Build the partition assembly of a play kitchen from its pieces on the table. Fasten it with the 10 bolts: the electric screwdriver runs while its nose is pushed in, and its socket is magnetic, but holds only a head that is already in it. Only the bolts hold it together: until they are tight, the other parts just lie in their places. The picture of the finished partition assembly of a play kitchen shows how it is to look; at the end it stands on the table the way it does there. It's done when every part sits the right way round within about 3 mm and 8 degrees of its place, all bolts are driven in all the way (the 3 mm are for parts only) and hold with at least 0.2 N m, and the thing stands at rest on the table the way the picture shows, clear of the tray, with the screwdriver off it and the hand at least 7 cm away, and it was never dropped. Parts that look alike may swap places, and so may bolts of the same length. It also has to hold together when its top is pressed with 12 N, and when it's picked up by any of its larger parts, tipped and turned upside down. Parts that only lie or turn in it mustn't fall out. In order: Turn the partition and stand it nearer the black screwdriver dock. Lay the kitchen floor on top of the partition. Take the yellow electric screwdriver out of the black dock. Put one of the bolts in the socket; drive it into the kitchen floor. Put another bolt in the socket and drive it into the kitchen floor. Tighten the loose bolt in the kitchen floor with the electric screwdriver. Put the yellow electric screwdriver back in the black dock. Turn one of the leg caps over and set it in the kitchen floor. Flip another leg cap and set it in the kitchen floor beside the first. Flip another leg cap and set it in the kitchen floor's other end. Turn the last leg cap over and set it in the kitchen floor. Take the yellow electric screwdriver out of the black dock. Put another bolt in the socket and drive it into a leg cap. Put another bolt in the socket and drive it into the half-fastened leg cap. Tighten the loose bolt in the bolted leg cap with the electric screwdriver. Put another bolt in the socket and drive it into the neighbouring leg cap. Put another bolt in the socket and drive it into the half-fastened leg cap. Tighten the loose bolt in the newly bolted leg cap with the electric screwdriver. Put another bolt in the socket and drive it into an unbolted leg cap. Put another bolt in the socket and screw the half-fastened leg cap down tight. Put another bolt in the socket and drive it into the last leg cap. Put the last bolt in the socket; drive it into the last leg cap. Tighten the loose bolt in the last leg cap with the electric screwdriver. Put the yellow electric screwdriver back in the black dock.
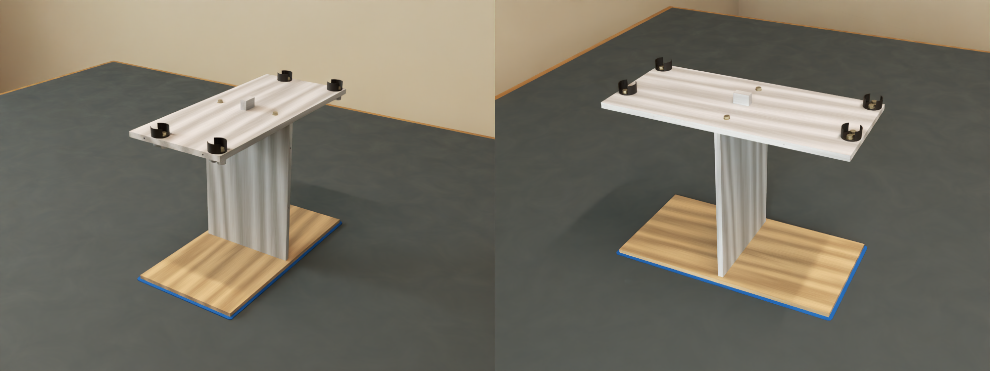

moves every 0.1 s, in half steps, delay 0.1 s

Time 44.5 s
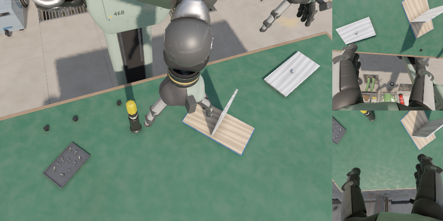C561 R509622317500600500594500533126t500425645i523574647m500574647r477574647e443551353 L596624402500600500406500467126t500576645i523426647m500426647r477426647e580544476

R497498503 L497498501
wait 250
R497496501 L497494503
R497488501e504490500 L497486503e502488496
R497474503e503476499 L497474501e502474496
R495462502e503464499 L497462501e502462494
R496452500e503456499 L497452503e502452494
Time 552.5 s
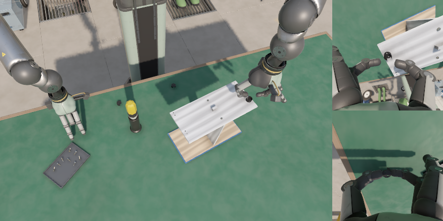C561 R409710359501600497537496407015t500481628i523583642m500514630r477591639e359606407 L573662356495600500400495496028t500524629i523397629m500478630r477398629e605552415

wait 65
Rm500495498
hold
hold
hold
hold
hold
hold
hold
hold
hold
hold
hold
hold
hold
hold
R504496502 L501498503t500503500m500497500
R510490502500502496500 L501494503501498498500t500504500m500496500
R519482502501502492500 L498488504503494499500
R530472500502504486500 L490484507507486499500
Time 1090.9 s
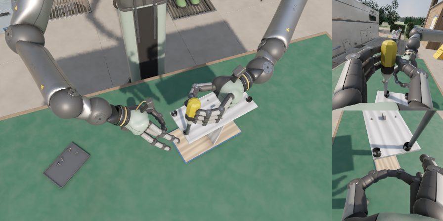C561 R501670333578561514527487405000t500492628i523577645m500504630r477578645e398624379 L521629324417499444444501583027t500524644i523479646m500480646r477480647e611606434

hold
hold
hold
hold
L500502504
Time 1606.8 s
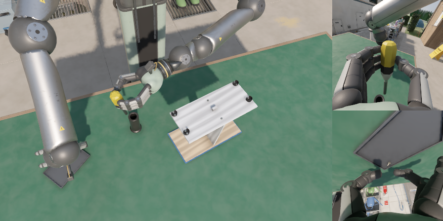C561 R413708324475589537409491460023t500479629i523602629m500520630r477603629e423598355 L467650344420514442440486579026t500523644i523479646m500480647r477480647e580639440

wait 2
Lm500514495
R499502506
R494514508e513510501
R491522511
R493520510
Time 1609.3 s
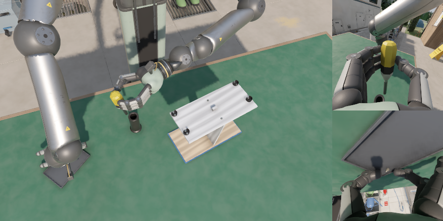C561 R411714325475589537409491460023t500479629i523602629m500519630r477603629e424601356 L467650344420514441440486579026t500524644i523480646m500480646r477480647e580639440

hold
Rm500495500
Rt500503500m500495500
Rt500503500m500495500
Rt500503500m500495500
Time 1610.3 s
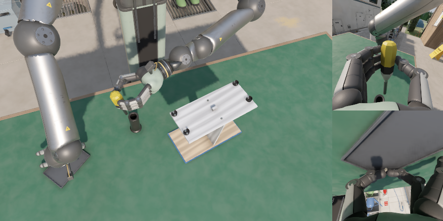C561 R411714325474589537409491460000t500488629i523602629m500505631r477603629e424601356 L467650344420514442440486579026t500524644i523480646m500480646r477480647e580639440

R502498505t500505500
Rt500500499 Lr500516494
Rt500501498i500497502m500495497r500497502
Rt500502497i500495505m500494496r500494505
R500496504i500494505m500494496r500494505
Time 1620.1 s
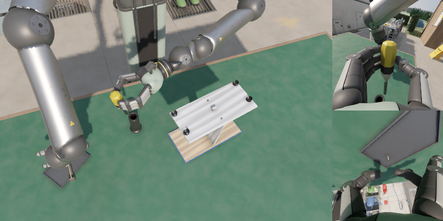C561 R416705322474589537409490459025t500478629i523596635m500520631r477602629e425591352 L467650344420514442440486579026t500524644i523480646m500480646r477480647e580639440

R498500504492508499500t500505500m500495500
R496502505485512495500m500495500
R495504507477518492500t500504500m500495500
R493506506470524489500t500503500
R494508504466528487500t500503500
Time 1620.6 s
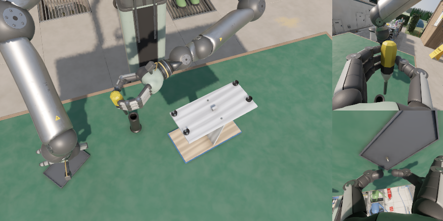C561 R415707322480594529406489469015t500483629i523600631m500515631r477602629e413586353 L467650344420514442440486579026t500524644i523480646m500480646r477480647e580639440

R496508505466528487500t500500499i500501499m500497499r500499501
R498506504468526488500t500502498i500499501m500494497r500496503
R498504504475520491500t500503498i500495504m500493497r500494505
R498502504483512495500i500493506m500495498r500494505
R498500504491506496500t500501501i500504496m500504502r500504497
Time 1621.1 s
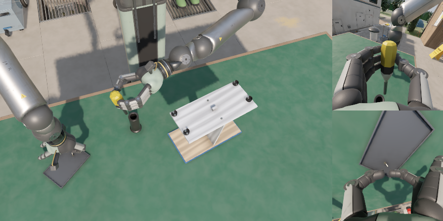C561 R414709322494600503400494496004t500486628i523597634m500508628r477598633e388582363 L467650345420514442440486579026t500524644i523480646m500480646r477480647e580639440

hold
R501498503500500500500t500499501i500507494
hold
hold
hold
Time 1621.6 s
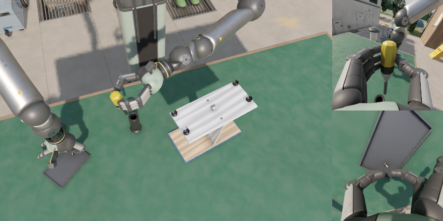C561 R413710323495600500400495498009t500486629i523603629m500512630r477602630e387582363 L467650344420514442440486579026t500524644i523480646m500480646r477480647e580639440

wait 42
R501500503
R502510501
R504518502
R502518501
R501514503
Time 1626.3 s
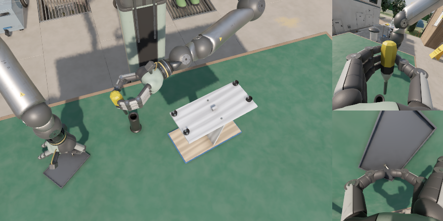C561 R414712322495600500400495498009t500486629i523603629m500512630r477602630e388584363 L467650344420514441440486579026t500524644i523480646m500480646r477480647e580639440

R501508503
hold
R501498503
hold
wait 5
R501500503
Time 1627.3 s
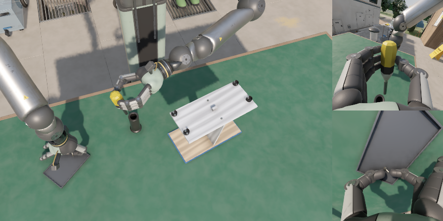C561 R414715322495600500400495498009t500486629i523603629m500512630r477602630e389586362 L467650344420514442440486579026t500524644i523480646m500480646r477480647e580639440

hold
R501500503
hold
R501500503
R501500503t500503500m500498500
Rt500505500m500495500
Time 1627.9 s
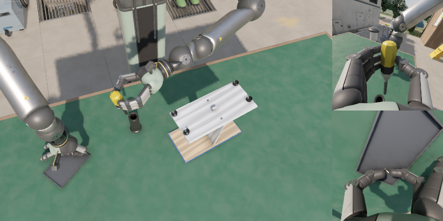C561 R414715322495600500400495498009t500486628i523603629m500512630r477602630e390586362 L467650344420514442440486579026t500524644i523480646m500480646r477480647e580639440

hold
Rt500504500m500495500
Rt500503500m500495500
R501500503t500503500
Rt500501501m500499500
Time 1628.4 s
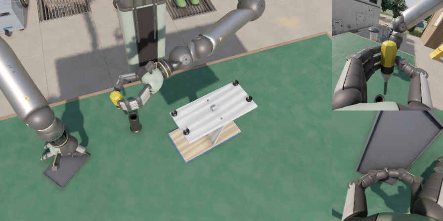C561 R414716322495600500400495498000t500491628i523603629m500506631r477602630e390586362 L467650344420514441440486579026t500524644i523480646m500480646r477480647e580639440

R501502503t500500499i500499501m500497498
Rt500502498i500496504m500494496r500498502
Rt500503497i500494505m500492495r500494505
Rt500503498i500493505m500493496r500492507
Ri500494505r500492506
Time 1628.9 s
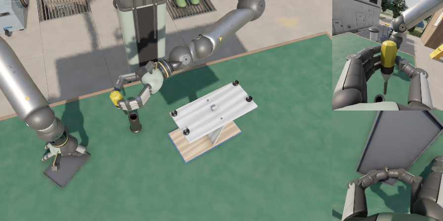C561 R414716322495600500400495498000t500491628i523598633m500506630r477598633e390586362 L467650344420514442440486579026t500524644i523480646m500480646r477480647e580639440

Ri500494505r500493505
Ri500493505r500495503
R501502503
R501502503
Ri500494504
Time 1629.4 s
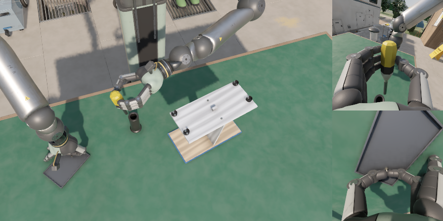C561 R413716322494600500400494498000t500491628i523591638m500506630r477590639e390586362 L467650345420514442440486579026t500524644i523480646m500480646r477480647e580639440

Ri500493504r500499501
hold
Ri500495503e483534519
Ri500493504
hold
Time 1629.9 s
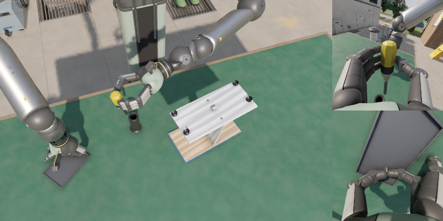C561 R414716322494600500400494498000t500491628i523590639m500506630r477591639e389589364 L467650344420514441440486579026t500524644i523480646m500480646r477480647e580639440

R503500503
R503498503i500493504
R503496503t500504498
R503494503
R503488503
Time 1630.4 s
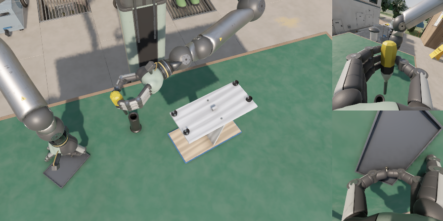C561 R414715322494600500400494498000t500491628i523588640m500505630r477590639e387590365 L467650344420514441440486579026t500524644i523480646m500480646r477480647e580639440

R504482502i500494503
R502472501i500495502
R501464503i500496502
R501472503i500496502
R499488502
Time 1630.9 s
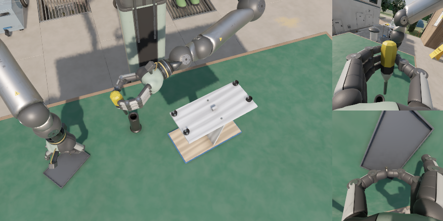C561 R414709322495600500400495498000t500491628i523580644m500505630r477589640e385587366 L467650344420514441440486579026t500524644i523480646m500480646r477480647e580639440

hold
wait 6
Rm500494497
hold
hold
hold
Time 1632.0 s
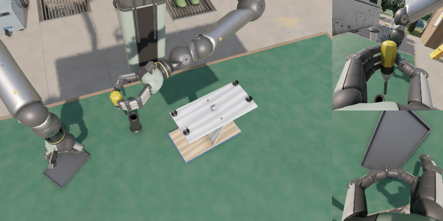C561 R414709322495600500400495498000t500491628i523578645m500505630r477589640e384586366 L467650344420514442440486579026t500524644i523480646m500480646r477480647e580639440

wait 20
R503496503501506498500
R507494505503514497500
R509492508506526496500
R515490511507538494500
R519488512510550491500
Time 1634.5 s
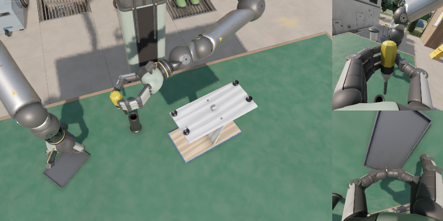C561 R415708323498600504401498513000t500491628i523578645m500505630r477589640e384586366 L467650344420514442440486579026t500524644i523480646m500480646r477480647e580639440

R520486513514558489500
R522484514516564489500
R524484515517564490500
R524486515519564491500t500504497
R525486513519564491500
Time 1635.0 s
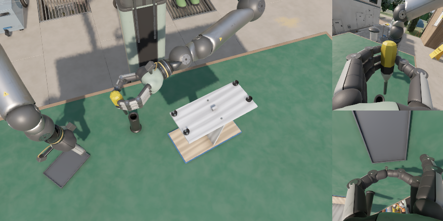C561 R422704326513598515424501564000t500491628i523578645m500505630r477589640e383588367 L467650344420514442440486579026t500524644i523480646m500480646r477480647e580639440

R523488512521562492500
R523488512524562491500
R526488511524562491500
R524488510526560492500
R524488510527560492500
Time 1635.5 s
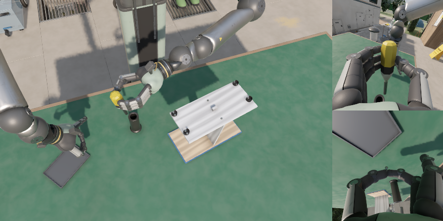C561 R429701329535591523478484596000t500491628i523578645m500505630r477589640e381592370 L467650344420514442440486579026t500524644i523480646m500480646r477480647e580639440

R524488510529560493500
R522488510530560491500
R523488508530558491500
R523490508534558493500
R525490509536556492500
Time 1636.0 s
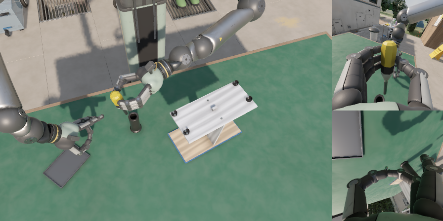C561 R435699330552582523525459588000t500491628i523578645m500505630r477589640e379595373 L467650344420514442440486579026t500524644i523480646m500480646r477480647e580639440

R525490509536554492500
R522490510539554491500e494514515
R520490509540552489500
R520488509542550490500
R520490513545548491500
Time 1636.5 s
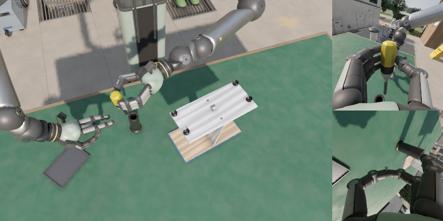C561 R441696332570569520556430545000t500491628i523578645m500505630r477589640e376600378 L467650344420514442440486579026t500524644i523480646m500480646r477480647e580639440

R522492514546548490500
R522494519549546489500
R522492525549542487500
R523490527553538484500
R524490530553536484500
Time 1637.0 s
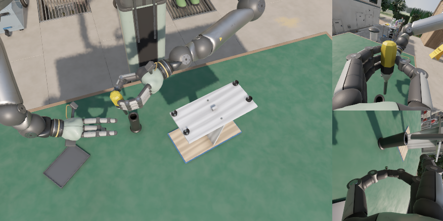C561 R447694336584552515555418484000t500491628i523578645m500505630r477589640e374606385 L467650344420514442440486579026t500524644i523480646m500480646r477480647e580639440

R526490531555534485500
R524490535556534483500
R524490535556532481500m500495498
R522492536557530479500
R521494531556528476500
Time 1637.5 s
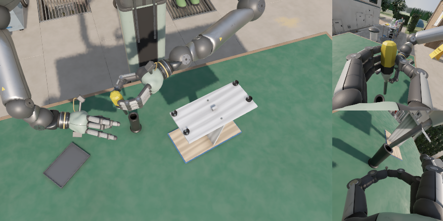C561 R454692344595531509528435429000t500491628i523578645m500505630r477589640e373615395 L467650344420514442440486579026t500524644i523480646m500480646r477480647e580639440

R521500531556526477500
R518504528557526475500
R517506525555526474500
R519508521548524475500
R522508514540520478500
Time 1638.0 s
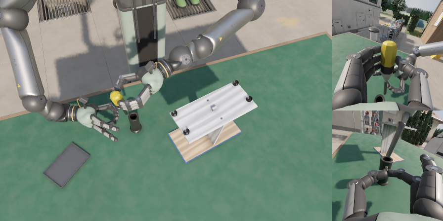C561 R459692351600507495496479402000t500491628i523578645m500505630r477589640e376628408 L467650344420514442440486579026t500524644i523480646m500480646r477480647e580639440

R525506509529514484500
R526502505517508490500
R522502505509506495500
R516500503503502497500
R510498502
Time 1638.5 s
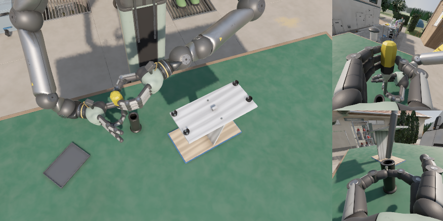C561 R465694352599497485485501401000t500491628i523578645m500505630r477589640e383636416 L467650344420514442440486579026t500524644i523480646m500480646r477480647e580639440

hold
hold
hold
hold
Rt500505497
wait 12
R502498501
R504498500
R509496500
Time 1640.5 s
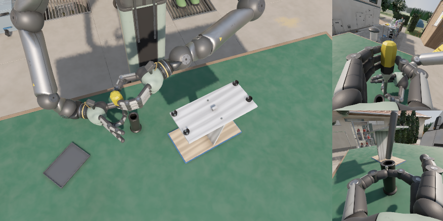C561 R465694352599497485485501401000t500491628i523578645m500505630r477589640e383636415 L467650344420514441440486579026t500524644i523480646m500480646r477480647e580639440

R511496500
R508498501
R505498502
Rt500504497
Ri500500499
hold
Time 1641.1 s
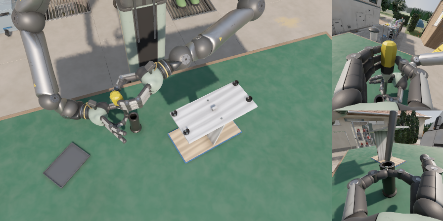C561 R467694352599497485485501401000t500491628i523578645m500505630r477589640e384637415 L467650344420514442440486579026t500524644i523480646m500480646r477480647e580639440

Ri500501499
hold
Rm500496498
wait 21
R504498502 L503506503
L505514502
R505498502t500504496 L505516504
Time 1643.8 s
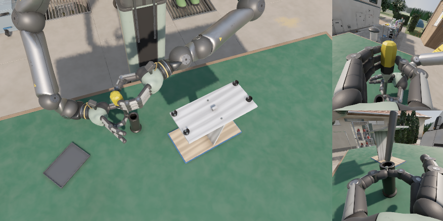C561 R467694352599497485485501401000t500492628i523578644m500505630r477589640e384637415 L467651345420514442440486579026t500524644i523480646m500480646r477480647e580639440

R505496502 L503512503
L503508503
L503504503
Ri500499501m500496499
L504502506
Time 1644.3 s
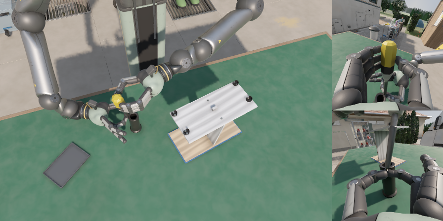C561 R467694352599497485485501401000t500491627i523578644m500505629r477589640e384637415 L467654344420514441440486579026t500524644i523480646m500480646r477480647e579640441

L503500508
hold
L501498507
L502498510
Rt500504497i500501499m500497500 L505500519490500502500t500477491
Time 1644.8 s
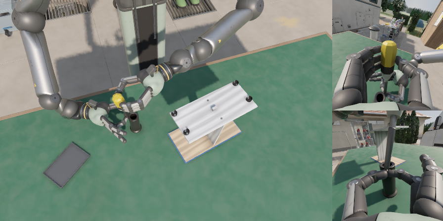C561 R467694352599497485485501401000t500491628i523577645m500505629r477589640e384637415 L468654345420514441440486579026t500524644i523480646m500480646r477480647e580640442

L505500528479500504500
Ri500502499 L507500534474500504500
Rt500503498i500503499m500498500r500501499 L511504535474500504500e508506527
Ri500506498r500503498 L509508524482500501500
Ri500506497r500504497 L508510508
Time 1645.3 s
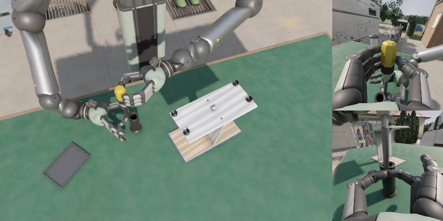C561 R467694352599497485485500401000t500491628i523579644m500505630r477589640e384637415 L469654352420501440440498580026t500524645i523480646m500480646r477480647e581642449

Ri500505497
Rt500504498i500501499m500497500r500503498 L504508502500500500500
Rt500505497i500499501m500496499r500501499 Lr500514495
Ri500496502m500495499
R504496500i500495502r500499501 L502502501
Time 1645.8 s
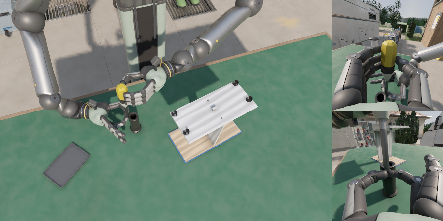C561 R467694352599497485485501401000t500491628i523585642m500506630r477591639e384637415 L469655353420498440440500580027t500524645i523480646m500480646r477481646e581642449

Ri500496502r500496502 L501498503
Ri500497501r500495503 L501496503
Ri500498501
Ri500498501r500495503
Rm500495498
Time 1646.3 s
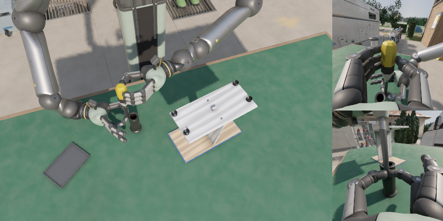C561 R467694352599497485485501401000t500491628i523579644m500506630r477586641e384637415 L469654353420499440440500580026t500524645i523480646m500480646r477481647e581642449

hold
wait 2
Rt500503498m500497499
Rt500501500m500499500
Rt500499500m500501500
Lt500476491
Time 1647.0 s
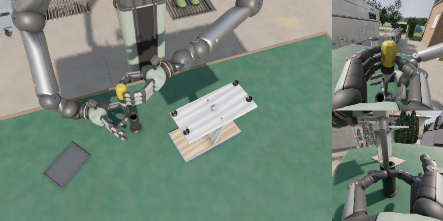C561 R467694352599497485485501401000t500491628i523578645m500506630r477583643e384637415 L469654353420499440440500580026t500524645i523480646m500480646r477481647e581642449

Rt500498500m500502500
hold
Rt500497500m500504501 L501500503
Rt500497500m500505502
Rt500497500m500505502
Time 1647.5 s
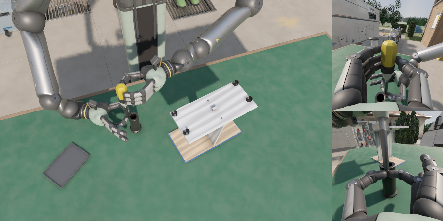C561 R467694352599497485485501401001t500488628i523578645m500507629r477583643e385637415 L469654353420499440440500580027t500524645i523480646m500480646r477481647e581642449

Rm500505502
Rt500501500
L501498503
L501496503
Rm500501501 L499492502
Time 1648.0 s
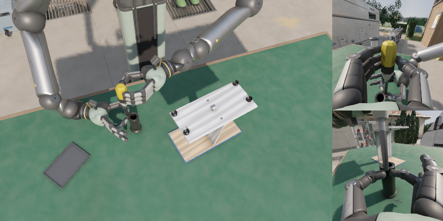C561 R468694351599497485485500401006t500487628i523578645m500511630r477583643e385637415 L469654353420499440440500580027t500524645i523480646m500480646r477481647e581642449

Rt500501500m500500501 L499488502
L501480503
L501472503
Rm500499501 L501470503
L503476503
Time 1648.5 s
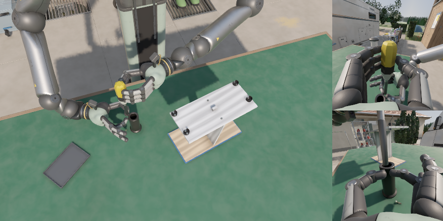C561 R467694351599497485485501401005t500488628i523578645m500511630r477583643e384637415 L469650353420499440440500580027t500524645i523480646m500480646r477480647e582641449

L503484503
Rm500498500
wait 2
Lt500476490
L500498504
Rm500498499
hold
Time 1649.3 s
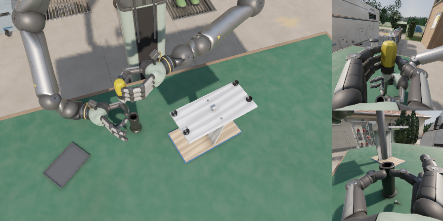C561 R467694351599497485485500401004t500488628i523578645m500510631r477583643e384637415 L469648353420499440440500580027t500524645i523480646m500480646r477480647e582641449

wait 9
Lm500513496
hold
hold
hold
hold
hold
hold
Rm500499501
hold
hold
hold
Rm500499500
hold
hold
hold
hold
Lt500475490
hold
hold
Rm500499500
Rm500500499
Rm500501500
Rm500501500
Rm500500501
hold
hold
hold
hold
Lr500514496
hold
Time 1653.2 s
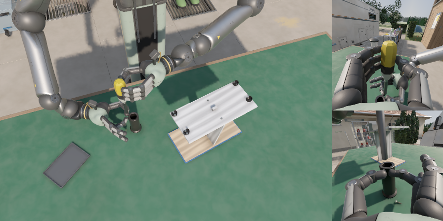C561 R467694351599497485485501401003t500488628i523578645m500509630r477583643e384637415 L469648353420499440440500580026t500524645i523480646m500480646r477480647e582641449

hold
Lr500514495
hold
Rm500501501 Li500513496
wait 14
Rm500501502
hold
hold
Lm500512496
Rm500502501
hold
hold
hold
hold
hold
hold
hold
hold
hold
hold
Rm500501501
hold
hold
hold
hold
hold
hold
hold
Rm500500501
hold
hold
hold
hold
hold
hold
hold
Lt500475489
hold
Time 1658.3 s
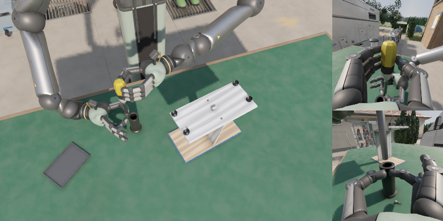C561 R467694351599497485485501401003t500488628i523578645m500510630r477583643e384637415 L469648353420499440440500580027t500524645i523480646m500480646r477480647e582641449

hold
hold
Lm500513496
Lt500476490r500515495
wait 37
Rt500499500m500502501
R498498504 L505496504
